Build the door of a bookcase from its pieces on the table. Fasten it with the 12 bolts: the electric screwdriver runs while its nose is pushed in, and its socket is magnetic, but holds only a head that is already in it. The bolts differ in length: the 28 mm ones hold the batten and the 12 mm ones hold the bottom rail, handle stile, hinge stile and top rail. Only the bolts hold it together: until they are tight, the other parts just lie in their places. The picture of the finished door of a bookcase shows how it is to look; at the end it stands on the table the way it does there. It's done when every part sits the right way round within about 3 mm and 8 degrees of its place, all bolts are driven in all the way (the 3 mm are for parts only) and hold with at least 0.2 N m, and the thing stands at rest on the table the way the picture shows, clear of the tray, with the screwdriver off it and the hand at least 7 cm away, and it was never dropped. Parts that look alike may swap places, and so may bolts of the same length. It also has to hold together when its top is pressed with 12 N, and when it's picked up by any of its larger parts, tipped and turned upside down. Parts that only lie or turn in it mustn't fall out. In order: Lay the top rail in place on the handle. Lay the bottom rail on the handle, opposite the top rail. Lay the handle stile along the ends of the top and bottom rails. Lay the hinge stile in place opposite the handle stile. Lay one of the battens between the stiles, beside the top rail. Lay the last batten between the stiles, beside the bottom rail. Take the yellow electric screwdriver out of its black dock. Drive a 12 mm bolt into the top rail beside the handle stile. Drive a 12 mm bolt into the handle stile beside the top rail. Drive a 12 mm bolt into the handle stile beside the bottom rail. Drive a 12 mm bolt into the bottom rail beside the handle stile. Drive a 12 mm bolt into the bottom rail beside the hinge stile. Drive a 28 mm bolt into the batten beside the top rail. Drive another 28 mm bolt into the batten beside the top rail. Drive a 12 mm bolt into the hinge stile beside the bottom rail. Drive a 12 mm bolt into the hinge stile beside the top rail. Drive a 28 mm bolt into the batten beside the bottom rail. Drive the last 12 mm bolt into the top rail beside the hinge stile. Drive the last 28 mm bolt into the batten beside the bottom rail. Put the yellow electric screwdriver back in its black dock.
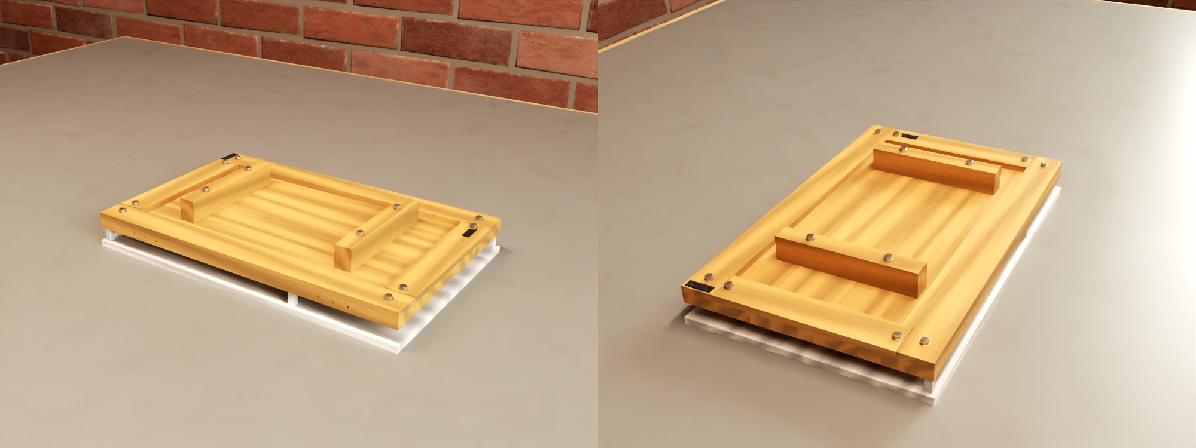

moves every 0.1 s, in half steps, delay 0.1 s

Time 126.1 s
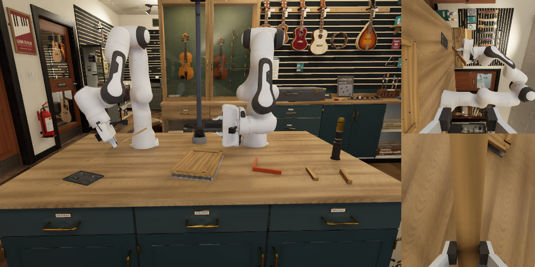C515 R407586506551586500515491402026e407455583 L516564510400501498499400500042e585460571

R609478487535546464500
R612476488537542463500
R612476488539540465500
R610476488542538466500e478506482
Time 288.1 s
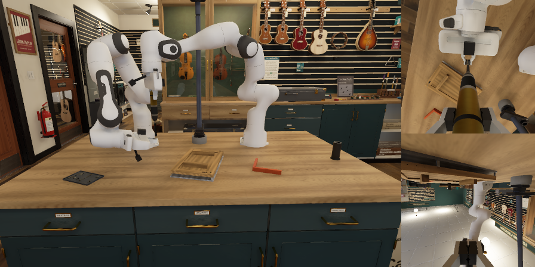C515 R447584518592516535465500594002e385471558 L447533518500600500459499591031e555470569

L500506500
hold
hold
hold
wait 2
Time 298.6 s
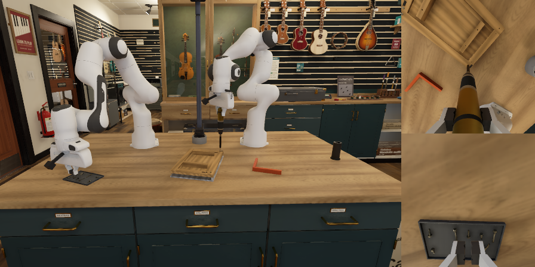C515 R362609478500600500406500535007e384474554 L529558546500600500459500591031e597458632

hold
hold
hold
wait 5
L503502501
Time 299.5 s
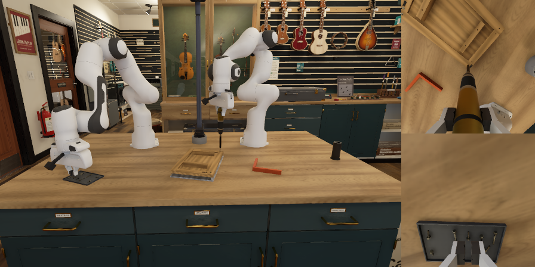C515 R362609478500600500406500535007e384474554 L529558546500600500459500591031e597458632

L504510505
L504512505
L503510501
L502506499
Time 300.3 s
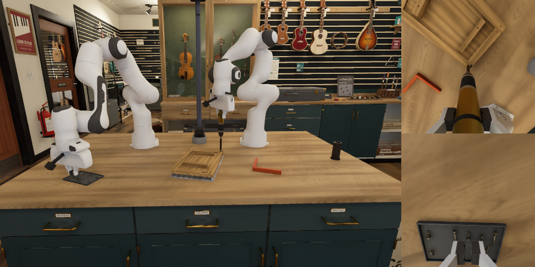C515 R362609478500600500406500535007e384474554 L530561547500600500459500591031e596457631

hold
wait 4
L500504500
L500508500
L500512500
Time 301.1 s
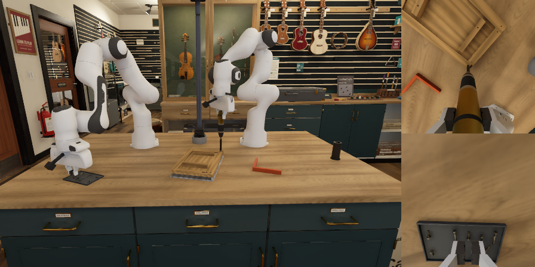C515 R362609478500600500406500535007e384474554 L530563547500600500459500591031e596457630

L500512500
L500514500
hold
hold
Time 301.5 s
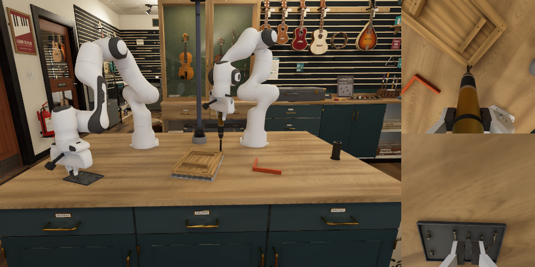C515 R362609478500600500406500535007e384474554 L529564547500600500459500591031e595456629

hold
hold
hold
L501508502
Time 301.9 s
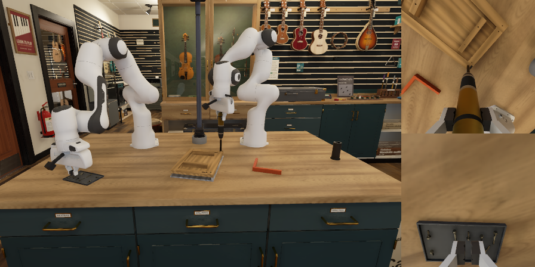C515 R362609478500600500406500535007e384474554 L529564547500600500459500591031e595456629

L501510502
hold
L503508501
hold
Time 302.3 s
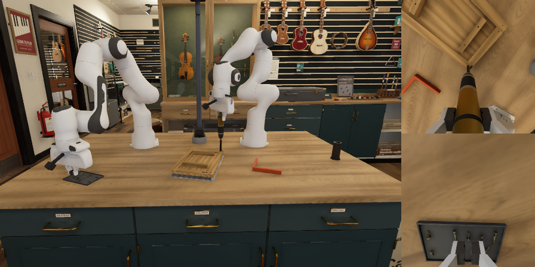C515 R362609478500600500406500535007e384474554 L530564547500600500459500591031e595456629

hold
hold
hold
Le511496482
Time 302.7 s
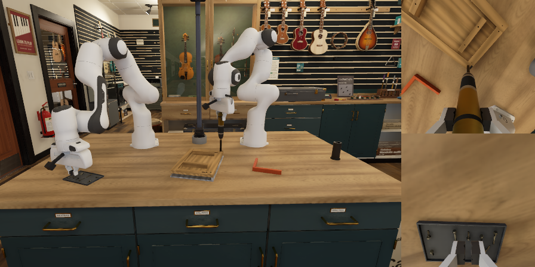C515 R362609478500600500406500535007e384474554 L530564547500600500459500591031e595456629

hold
hold
L501510502
hold
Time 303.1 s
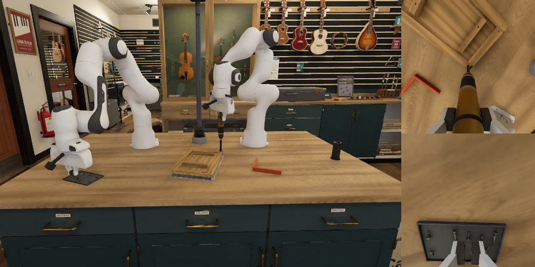C515 R362609478500600500406500535007e384474554 L529564547500600500459500591031e597456627

hold
hold
hold
L503510501
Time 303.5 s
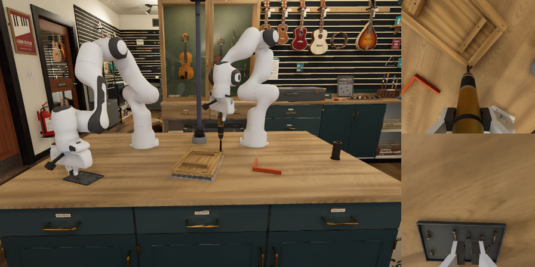C515 R362609478500600500406500535007e384474554 L529564547500600500459500591031e597456627

hold
hold
hold
L501510502
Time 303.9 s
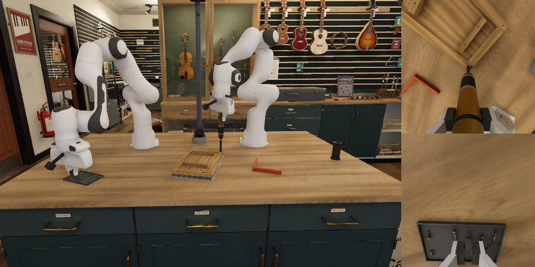C515 R362609478500600500406500535007e384474554 L530564547500600500458500591031e597456626

hold
hold
L503510501
R500502500
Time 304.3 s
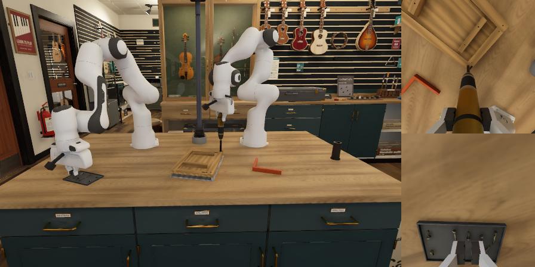C515 R362609478500600500406500535007e384474554 L530565547500600500458500591031e597456626

R501514504
R502524508 L501510502
R503530510
R502526506
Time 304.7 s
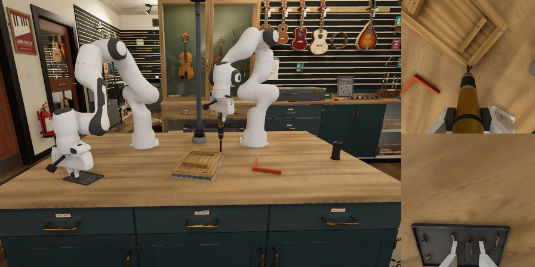C515 R363614480500600500406500535007e384476552 L529565547500600500459500591031e596456626

R501520504
R500512500
hold
R502506499
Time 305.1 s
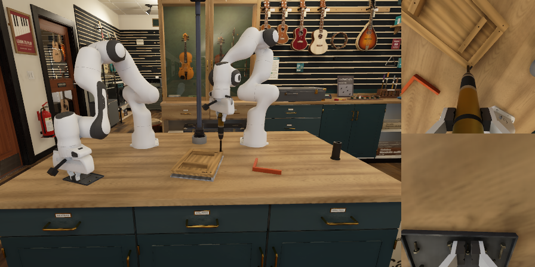C515 R363617480500600500406500535007e383478550 L529565547500600500458500591031e596456626

L501510502
hold
hold
L503510501
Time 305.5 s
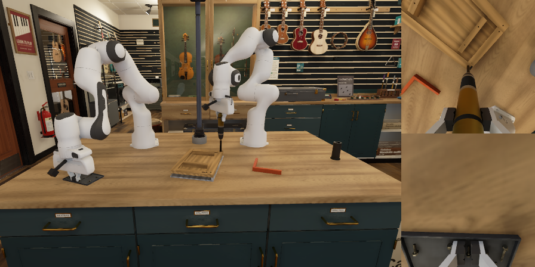C515 R363617480500600500406500535007e383478550 L529565547500600500458500591031e596456626

Re510498497
hold
hold
R498500501500500500493
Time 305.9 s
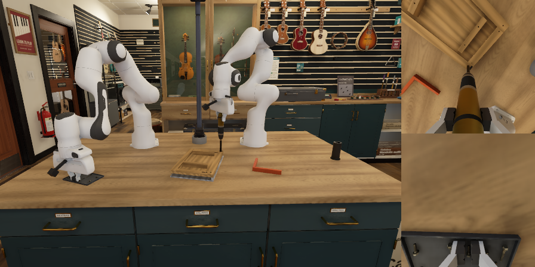C515 R363617480500600500406500535007e384478550 L529565547500600500458500591031e596456626

L501510502498494501500
L501508502498488501500
L503486501498488501500
L503452501
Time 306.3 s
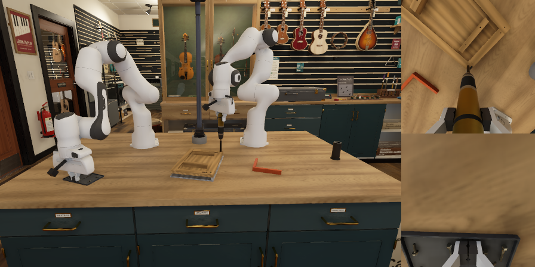C515 R363617480500600500406500535002e384478550 L530562547500600500452500588031e597456628

L503446501
L500462500
L500484500502500499500
hold
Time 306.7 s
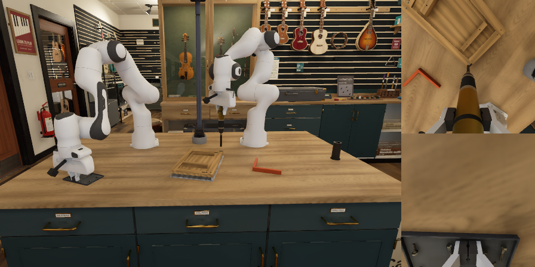C515 R363617480500600500406500535002e384478550 L530556547500600500452500588031e600458632

hold
hold
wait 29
R504490501502502499500 L489494497
R509472503501504496500 L470488491
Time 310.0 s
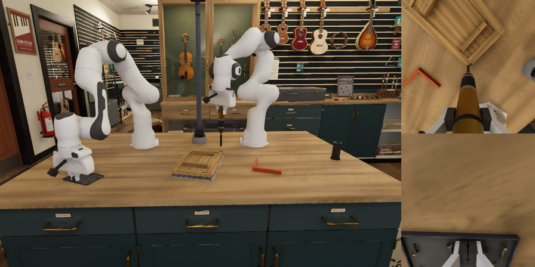C515 R363616480501600501407500536002e384478550 L528555547500600500452500588031e600458632

R524458509505508488500 L446480483500502500500
R545452522510514478500 L426472477
R568450531515520468500 L412466473501502502500
R581450537520524462500 L403462472499504503500
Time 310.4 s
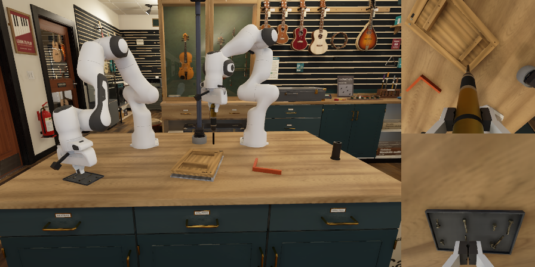C515 R372607484515599505411511545002e386471558 L514550543500600500453500588031e592455622

R591456543525526459500 L401462471
R595462543528526457500 L398464469500502500500
R600466544530524457500 L397466467501502502500
R600468544531522459500 L395464468
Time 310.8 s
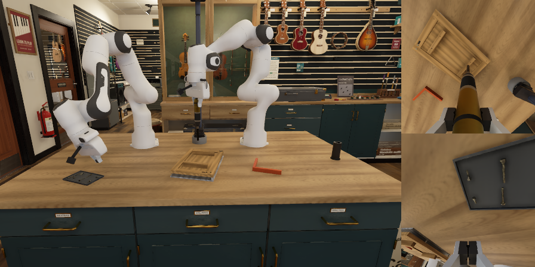C515 R395597494548586518430525566002e388466563 L490542535500600500455500589031e582453607

R602470545532522461500 L396462470499504503500
R601474548534522460500 L399464471
R599476548536520461500 L401466473
R596476545538518461500 L403468472501502502500
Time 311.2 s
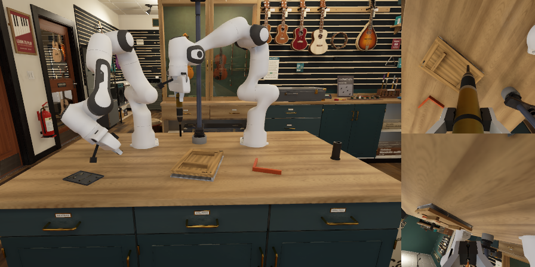C515 R413593502569568526446525581002e390465565 L471535530500600500456500590031e571456591

R596476545539516463500 L406468473501504502500
R596476545539514463500 L408468475
R592476544537510465500 L417474476
R582478539536508468500 L433486475498502501500
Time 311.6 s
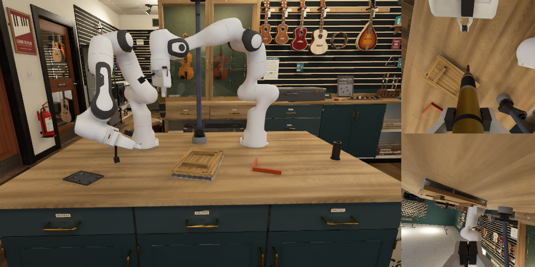C515 R436587513587536533461511591002e389467562 L450529524500600500458500591031e559464577

R569480533531506473500 L459498475
R557486526525504480500 L482508483
R540490519516504484500 L496508489501500502500
R524492511510502491500
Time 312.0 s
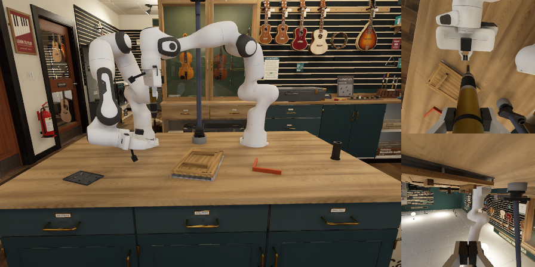C515 R446584518592519534465501594002e387470558 L446530521499600500459500591031e554469572

R510496505505502496500
R504498501503500497500 L501498502
R500500500
L500498500
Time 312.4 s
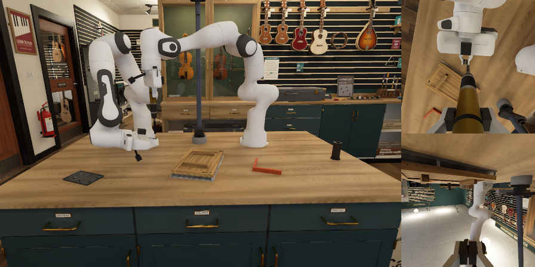C515 R447584518592516535465500594002e387470558 L446530521499600500459500591031e554469572

hold
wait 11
L501500497
L506508492
L508516485
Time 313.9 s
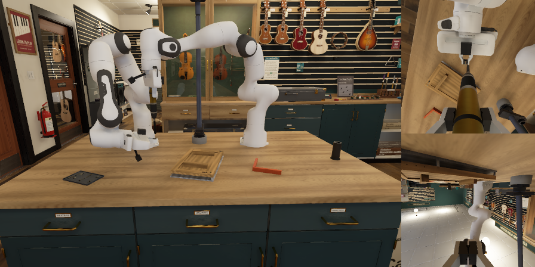C515 R447584518592516535465500594002e387470558 L446530520499600500459500591031e554469572

L507516487
R500498500 L503512495
L500508500
L502506499
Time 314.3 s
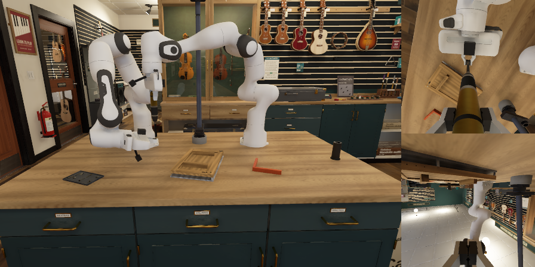C515 R447583518592517535465500594002e387470558 L447534518499600500459500591031e555469571

L502506499
hold
L500504500
hold
R500498500
hold
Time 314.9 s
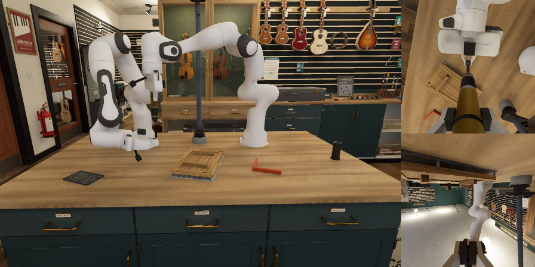C515 R447584518592517535465500594002e387470558 L447534518499600500459500591031e555469571

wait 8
L500502500
L499498498
hold
L500502500
L500504500
hold
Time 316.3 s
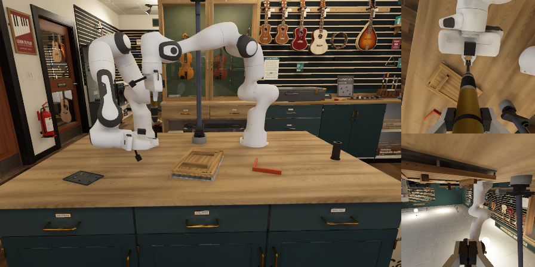C515 R447584518592517535465500594002e387470558 L447534518499600500459500591031e555469571

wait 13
L500504500
L500508500
L500512500
R500498500500500500500 L500514500
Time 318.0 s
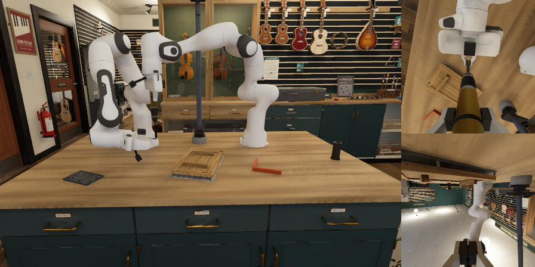C515 R447584518592517535465500594001e387470558 L447535518499600500459500591031e554469571

L502512499
hold
hold
L500502500
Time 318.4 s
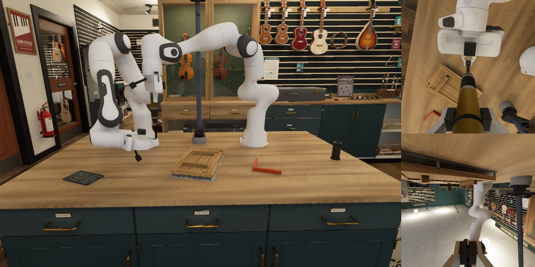C515 R447584518592517535465500594002e387470558 L447536518499600500459499591031e555469571

L500500500
L500500500
hold
hold
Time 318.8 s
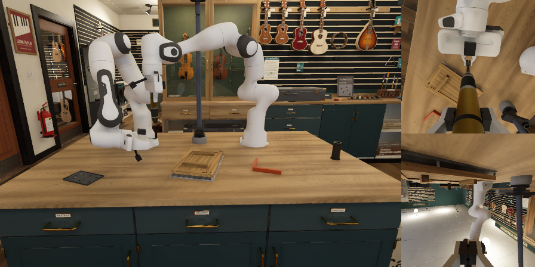C515 R447584518592517535465500594001e387470558 L447535518499600500459500591031e555469571

R500498500
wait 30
L500500500
R500498500500500500515 L500498500
L500496500
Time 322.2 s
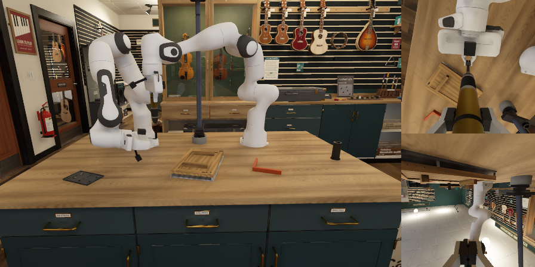C515 R447584518592517535465500594001e387470558 L447535518499600500459500591031e555469571

hold
hold
hold
R488502495498500501500 L509494503
R469502489496500499500 L526494511
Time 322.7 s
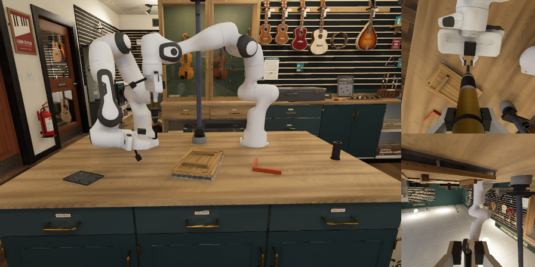C515 R447583518592517535465500594016e387470558 L447535518499600500459500591031e555469572

R451502484479496498500 L543496518
R440506481454490500500 L558504524
R437510480432484498500 L574510527
R439516479418476499493 L587518535
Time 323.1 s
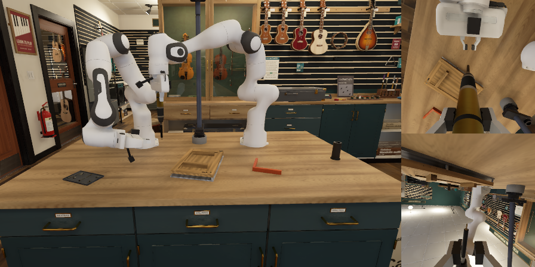C515 R434585514590527534459529586016e385469560 L460536523499600500459500591031e564461580

R440518481411470499500 L594520539
R441518479410464499500 L598518538
R438518478412460501500 L600518538
R440518477415456502500e497490518 L598520538
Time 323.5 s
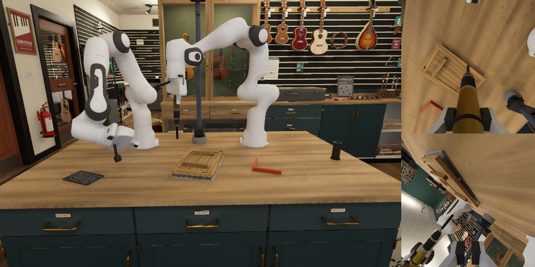C515 R423588510584545532445570545008e385467564 L478540530499600500459500591031e576455597

R439518479417452503500 L596520539
R440518481422448504500 L598518538
R440518481425444507500 L598518538
R440518481427440508500 L594520539e554506571
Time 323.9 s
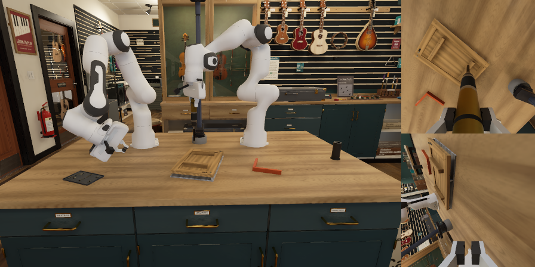C515 R408593505570567526442574467008e385466567 L502546539499600500459500591031e586454615

R441518481431434507500 L589524537
R439516479433432508500 L584526534
R439516479438428511500 L568530529
R438516478441426512500 L548534520
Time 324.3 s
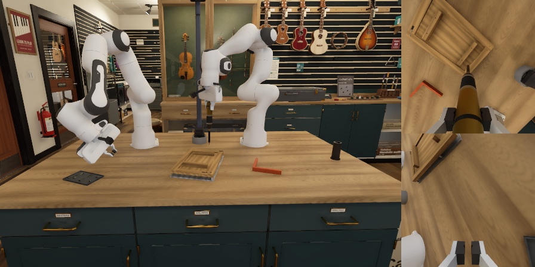C515 R396596502556580521466545418008e384465569 L518551546499600500459500591031e596456628

R438518478445422513500 L530532514
R436516478450420516500 L515522508
R436514478455418518500 L505510503
R435512479460416519500
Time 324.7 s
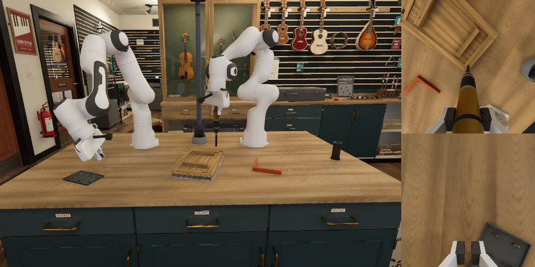C515 R383599497537592514520507402008e382466569 L524557548499600500459500591031e598457629

R436512478464414520500
R439514479469414522500e477510501
R442516483474416523500
R445516484480420523500
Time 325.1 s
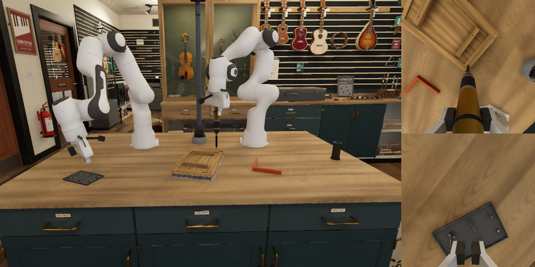C515 R369602492516599507575492435008e377468569 L524557548500600500459500591031e597457629

R452522486485434519500
R465532490490454516500
R482534495495474510500
R495526497
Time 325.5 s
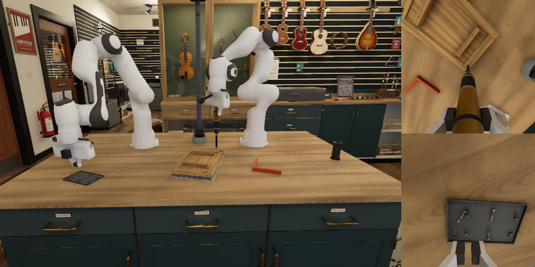C515 R360608490501600500597500476008e373472566 L524557548500600500459500591031e597457629

R497516499
R500508500500500500500
hold
hold
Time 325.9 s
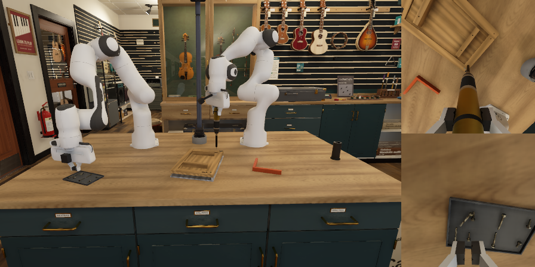C515 R359610489500600500597500476008e372473565 L524557548500600500459500591031e597457629

hold
hold
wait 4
L503502501
L507508502
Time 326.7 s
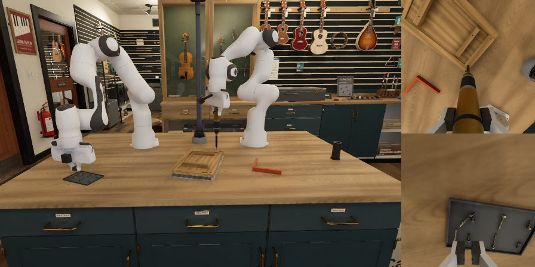C515 R359610489500600500597500476008e372473565 L524557548500600500459500591031e597457629

L509512503
L507512502
L503510501
L501506502
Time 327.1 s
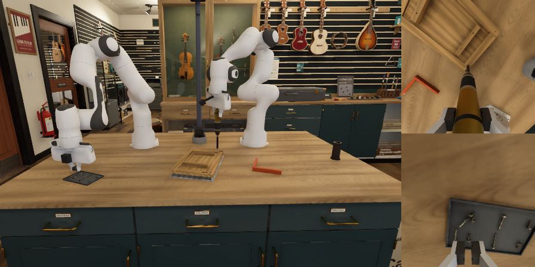C515 R359610489500600500597500476008e372473565 L525560549499600500459500591031e597457628

L500504500
L500502500
L500504500
hold
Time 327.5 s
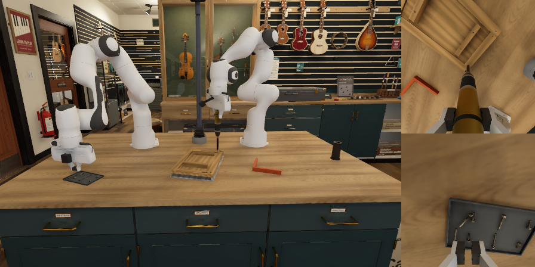C515 R359610489500600500597500476008e372473565 L525561549499600500459500591031e597456628

hold
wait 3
L500500500
L500506500
L500510500
